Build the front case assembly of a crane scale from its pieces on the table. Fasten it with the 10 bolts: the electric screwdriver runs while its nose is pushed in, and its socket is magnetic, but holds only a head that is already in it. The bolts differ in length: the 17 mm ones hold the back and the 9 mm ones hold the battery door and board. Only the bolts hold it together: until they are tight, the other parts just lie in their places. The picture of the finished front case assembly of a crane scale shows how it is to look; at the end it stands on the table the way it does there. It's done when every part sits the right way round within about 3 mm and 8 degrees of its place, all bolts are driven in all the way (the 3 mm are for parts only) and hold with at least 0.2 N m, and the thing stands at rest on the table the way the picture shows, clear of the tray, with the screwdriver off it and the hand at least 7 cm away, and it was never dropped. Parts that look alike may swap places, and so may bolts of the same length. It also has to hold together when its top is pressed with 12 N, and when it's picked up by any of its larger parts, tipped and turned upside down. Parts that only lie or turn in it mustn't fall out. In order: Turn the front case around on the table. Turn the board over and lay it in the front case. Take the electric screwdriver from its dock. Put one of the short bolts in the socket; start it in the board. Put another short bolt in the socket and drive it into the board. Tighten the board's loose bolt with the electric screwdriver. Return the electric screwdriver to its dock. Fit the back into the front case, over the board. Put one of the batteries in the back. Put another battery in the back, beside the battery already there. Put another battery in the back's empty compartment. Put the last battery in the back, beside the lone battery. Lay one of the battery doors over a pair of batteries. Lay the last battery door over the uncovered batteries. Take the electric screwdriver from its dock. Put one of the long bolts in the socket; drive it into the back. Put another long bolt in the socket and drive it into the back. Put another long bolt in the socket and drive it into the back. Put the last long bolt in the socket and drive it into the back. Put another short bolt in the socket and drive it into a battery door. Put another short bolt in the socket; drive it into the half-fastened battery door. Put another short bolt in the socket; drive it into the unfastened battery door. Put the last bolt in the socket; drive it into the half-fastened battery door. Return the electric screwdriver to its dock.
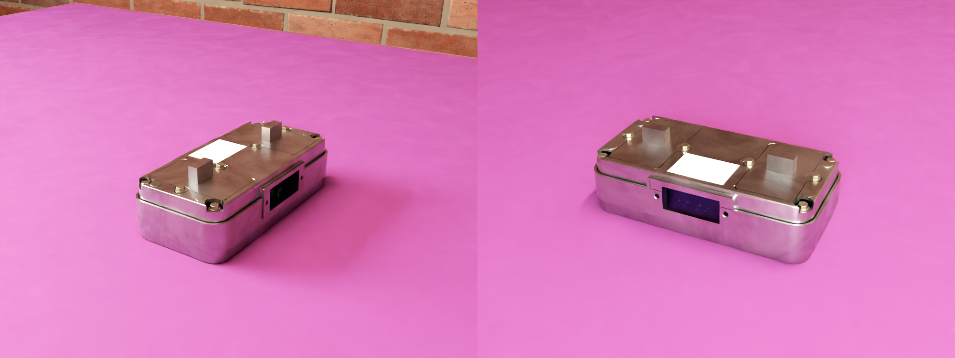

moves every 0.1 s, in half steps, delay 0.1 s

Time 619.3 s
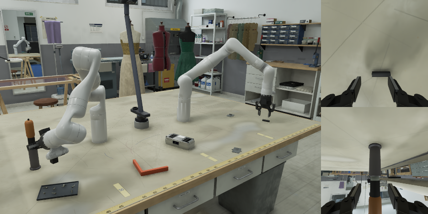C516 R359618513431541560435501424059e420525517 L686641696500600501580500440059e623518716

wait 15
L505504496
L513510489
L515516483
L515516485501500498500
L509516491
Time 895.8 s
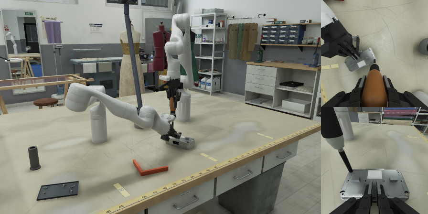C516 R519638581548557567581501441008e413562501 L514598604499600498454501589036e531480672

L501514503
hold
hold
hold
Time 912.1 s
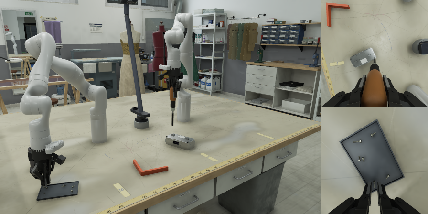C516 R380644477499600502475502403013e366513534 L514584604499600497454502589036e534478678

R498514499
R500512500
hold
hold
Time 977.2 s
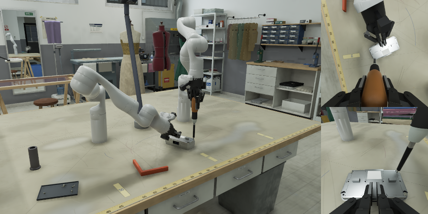C516 R519636581548558566580501440008e419546506 L543594582499600499453501588036e535485656

R500508500 L500506500
R500508500 L500506500
R500508500 L500504500
R500512500 L500504500
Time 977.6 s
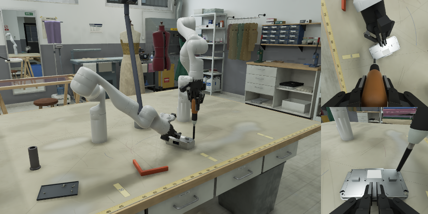C516 R520638581548557566580501440008e419547506 L543596582499600499453501588036e535486655

R500514500 L499508502
R500516500 L499514502
L499518502
hold
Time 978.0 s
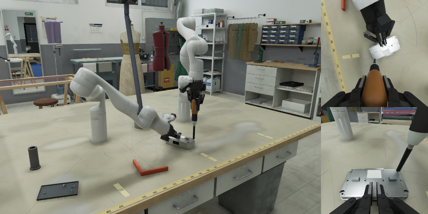C516 R519638581549557566580501440008e419548505 L543597582499600499453501588036e535486655

L500514500
hold
hold
hold
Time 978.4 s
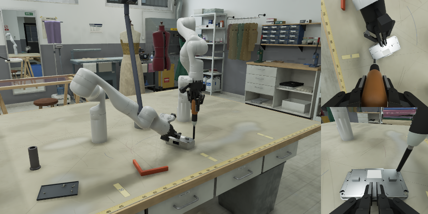C516 R519638581549557566580501440008e419548505 L543597582499600499453500588036e535486654

hold
hold
hold
L499512502
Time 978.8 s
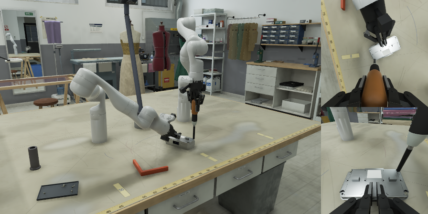C516 R519638581549557566580501440008e419548505 L543597582499600499453500588036e535486654

L499514502
hold
hold
hold
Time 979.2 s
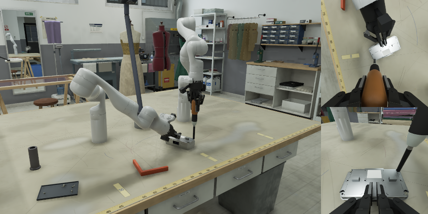C516 R519638581549557566580501440008e419548505 L543597582500600499453501588036e535486654

hold
hold
hold
hold
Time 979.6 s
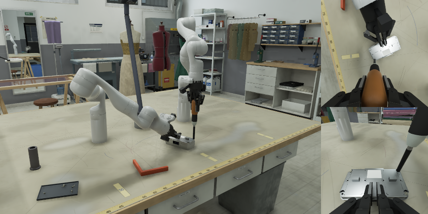C516 R519638581549557566580501440008e419548505 L543597582499600499453501588036e535486654

hold
L499512502
hold
hold
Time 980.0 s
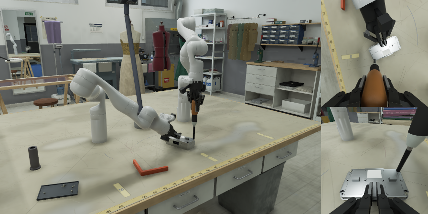C516 R519638581549557566580501440008e419548505 L543597582500600499453501588036e535486654

hold
hold
hold
hold
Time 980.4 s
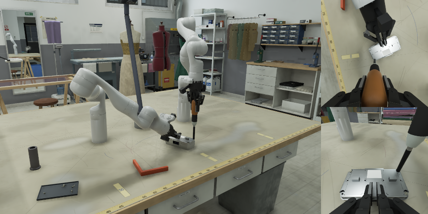C516 R519638581549557566580501440008e419548505 L543597582500600499453501588036e535486654

hold
L500512500
hold
hold
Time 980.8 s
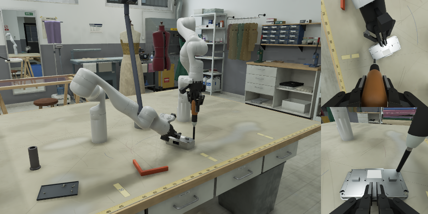C516 R519638581549557566580501440008e419548505 L543598582499600499453501588036e535486654

hold
hold
hold
hold
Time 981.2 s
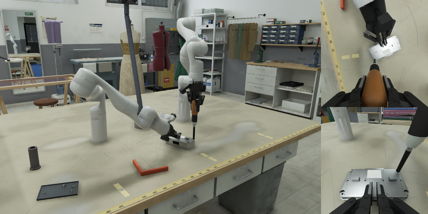C516 R519638581549557566580501440008e419548505 L543598582499600499453501588036e535486654

hold
L499512502
hold
hold
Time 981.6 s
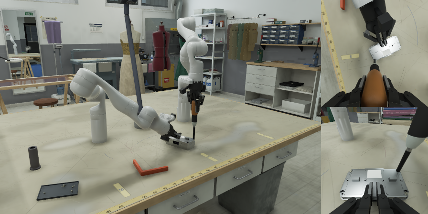C516 R519638581549557566580501440008e419548505 L543598582499600499453501588036e535486654

hold
hold
hold
hold
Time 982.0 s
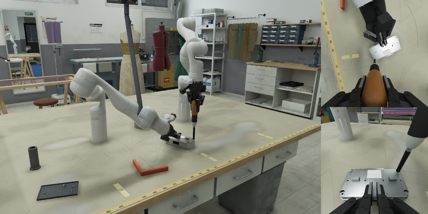C516 R519638581549557566580501440008e419548505 L543598582500600499453501588036e535486654

hold
L500512500
hold
hold
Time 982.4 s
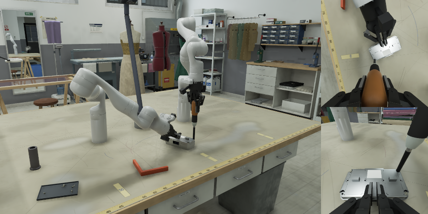C516 R520638581549557566580501440008e419548505 L543598582499600499453501588036e535486654

hold
hold
hold
hold
hold
L499512502
L499514502
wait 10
Re470582475
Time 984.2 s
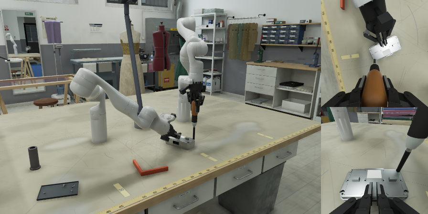C516 R520638581549557566580501440008e419548505 L543598582499600499453501588036e535486654

hold
hold
hold
hold
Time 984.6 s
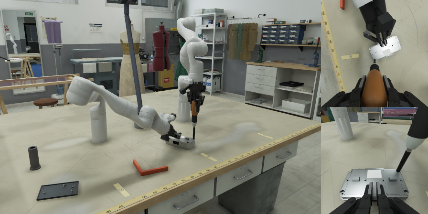C516 R520638581548557566580501440008e414557502 L543598582499600499453501588036e535486654

hold
hold
hold
hold
hold
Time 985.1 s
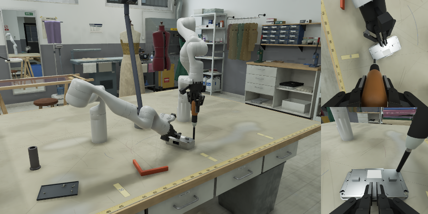C516 R520638581549557566580501440008e414558502 L543598582499600499453501588036e535486654

hold
hold
hold
hold
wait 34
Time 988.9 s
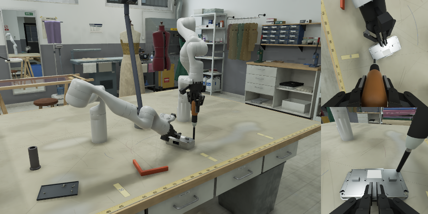C516 R520638581549557566580501440008e414558502 L543598582499600499453501588036e535486654

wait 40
L499508502
L499502502
L500492500
L500486500
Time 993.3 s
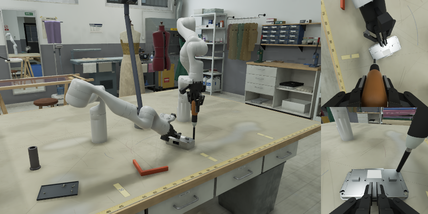C516 R520638581549557566580501440008e414558502 L543597582500600499453501588036e535486654

L500476500
L500460500
R500508500 L501454498
R500496500 L500452500
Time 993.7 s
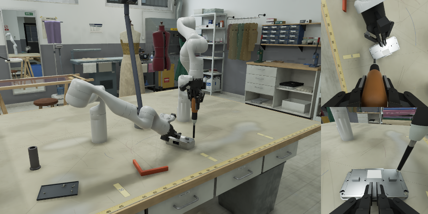C516 R520638581549557566580501440008e414558502 L543592582499600499453501588036e536485657

R495488493 L500454500
R486478484 L500464500
R473470466 L500480500
R464462452497500501500
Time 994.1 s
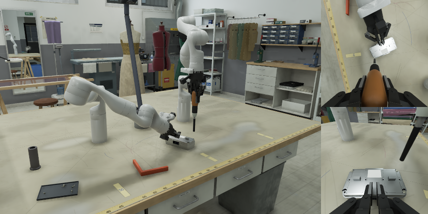C516 R517634579548558566580501440008e409554503 L543584582499600499453501588036e536484659

R451464438489500508500
R437472434480498517500
R427486428468500526500
R420500429457500534500 L500498500
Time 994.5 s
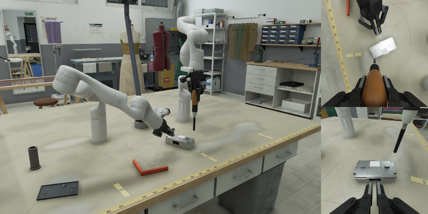C516 R506628565543568559580501440008e400535510 L543583582499600499453500588036e536484658

R417508430450500540500
R415510429450502540500
R416508427456512538500
R416508427462522534500
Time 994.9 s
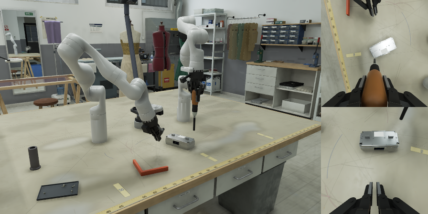C516 R488629550522593530578502438008e406506531 L543583582499600499453500588036e536484658

R417508430468532531500
R417508430475544527500
R419506431482554522500
R420506434488560519500
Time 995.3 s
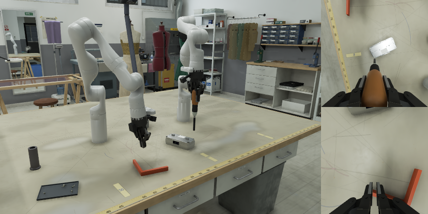C516 R472630537507599509562503421008e411495543 L543583582499600499453501588036e536484658

R423508435492564516500
R428510438495566513500
R432510440497568510500
R435510444499568506500e487504491
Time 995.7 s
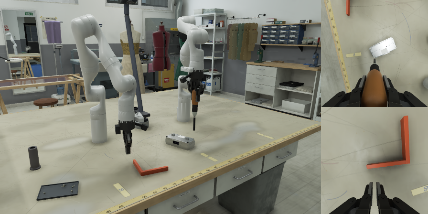C516 R453632522497600502513503401008e411492548 L543583582499600499453501588036e536484659

R438508445499568502500
R437506447499568502500
R441506449499568502500
R442506452500568500500
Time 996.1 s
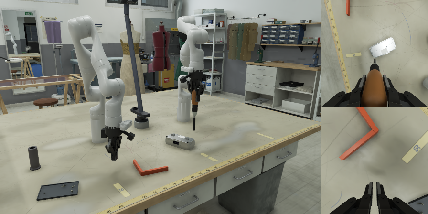C516 R439633511497600504462502408008e408494545 L543583582499600499453501588036e536484659

R443506450500568500500
R440506451500568500500
R440508451500568500500
R436506449499568502500
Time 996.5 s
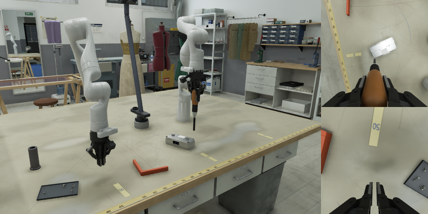C516 R426635501499600505421503439008e404496542 L543583582499600499453501588036e536484659

R441506449499568502500
R440506451500568500500
R443508453500564500500
R446512456500560500500
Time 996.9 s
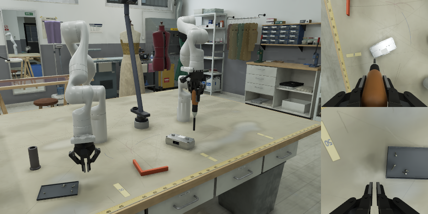C516 R413636490502600505401502485008e402499538 L543583582499600499453501588036e536484659

R459516465500548500500
R472518476499532502500
R489514490499514502500
hold
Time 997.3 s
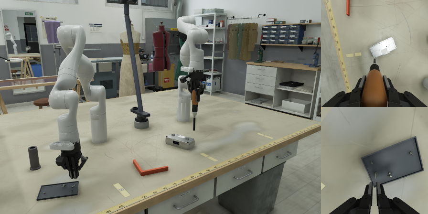C516 R406639484503600504401502516008e401503534 L543583582499600499453501588036e536484659

hold
hold
hold
hold
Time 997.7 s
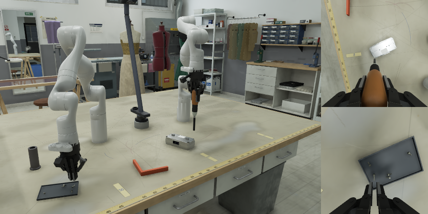C516 R406640484503600504401502517008e401503534 L543583582499600499453501588036e536484658

hold
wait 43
R499502497498506499505
R497508492498516499500
R497512487497526501500
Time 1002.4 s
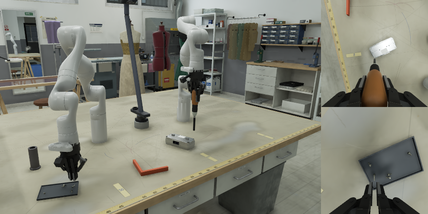C516 R406640484503600503402502520008e401503533 L543583582499600499453501588036e536484658

R498514486497530501500
R498512486497530501500
R496514487497530501500
R498516490499524502500
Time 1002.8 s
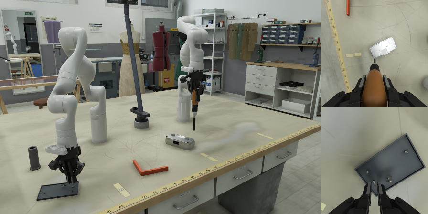C516 R406643481503600501409502541013e404505531 L543583582499600499453501588036e536484659

R497518494499514502500
R499516497
R500512500
R500508500
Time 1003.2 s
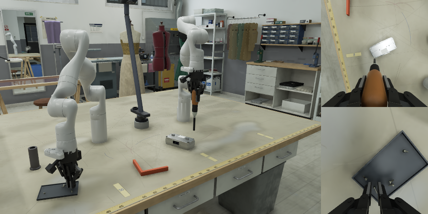C516 R405646480502600500413502549013e405507529 L543583582499600499453501588036e536484659

R500504500
hold
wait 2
Re507500499
hold
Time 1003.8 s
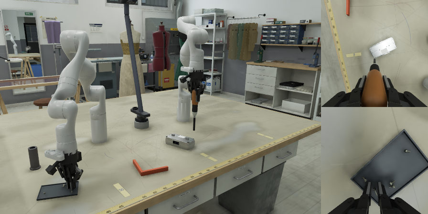C516 R405647480502600500413502549013e406508529 L543583582499600499453501588036e536484658

hold
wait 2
R500500500500500500494
hold
hold
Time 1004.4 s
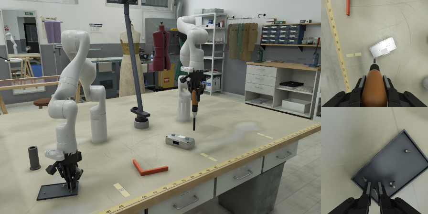C516 R405647480502600500413502549013e406508529 L543583582499600499453501588036e536484658

hold
R500500500500500500497
hold
hold
